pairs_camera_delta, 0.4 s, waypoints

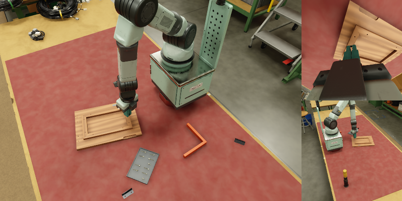R -113 60 1083, -8 60 80, -66 57 -49, 6. Camera 1690, -1 -65 -76

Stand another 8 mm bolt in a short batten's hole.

position x=-7 y=-18 z=+41 rotation rx=-6.4 ry=+7.9 rz=-1.4 grip=-6
